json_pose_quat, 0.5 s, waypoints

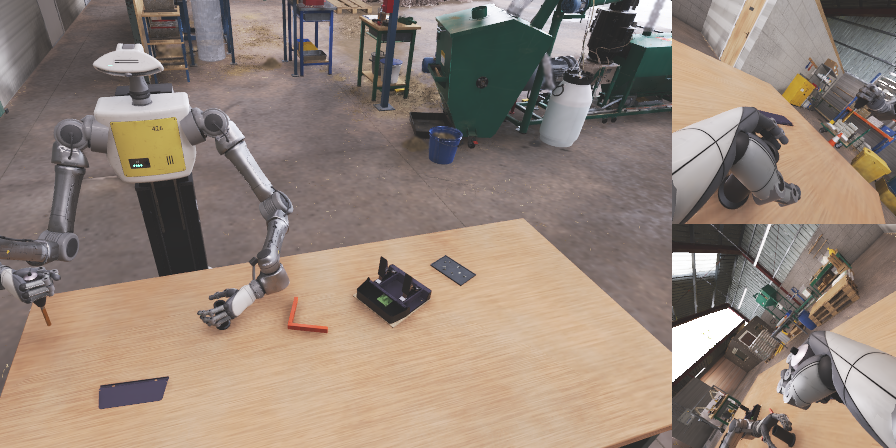R 659 -221 1072, -15 99 -5, 99 15 0, 0, tips 22 61 116, 21 38 77, 6 37 76, -10 33 70. L 635 124 843, -39 -86 -32, -91 42 -1, 63, tips 12 -11 134, 25 -91 136, 6 -91 136, -12 -91 131. Base. Camera 1692 187 1892, -77 26 -58, 30 95 4
{"right": {"position": [0.659, -0.221, 1.072], "rotation": [0.522, -0.474, -0.549, -0.449], "gripper": 0.000, "thumb": [0.022, 0.061, 0.116], "index": [0.021, 0.038, 0.077], "middle": [0.006, 0.037, 0.076], "ring": [-0.010, 0.033, 0.070]}, "left": {"position": [0.635, 0.124, 0.843], "rotation": [0.487, 0.437, -0.687, 0.318], "gripper": 0.063, "thumb": [0.012, -0.011, 0.134], "index": [0.025, -0.091, 0.136], "middle": [0.006, -0.091, 0.136], "ring": [-0.012, -0.091, 0.131]}, "base": [0.000, 0.000, 0.000]}

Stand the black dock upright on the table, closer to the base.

{"right": {"position": [0.659, -0.221, 1.073], "rotation": [0.519, -0.476, -0.551, -0.448], "thumb": [0.023, 0.069, 0.112], "index": [0.021, 0.047, 0.062], "middle": [0.006, 0.047, 0.063], "ring": [-0.011, 0.044, 0.057]}, "left": {"position": [0.637, 0.125, 0.930], "rotation": [0.487, 0.437, -0.686, 0.318], "thumb": [0.012, -0.012, 0.134], "index": [0.024, -0.090, 0.135], "middle": [0.006, -0.090, 0.136]}}
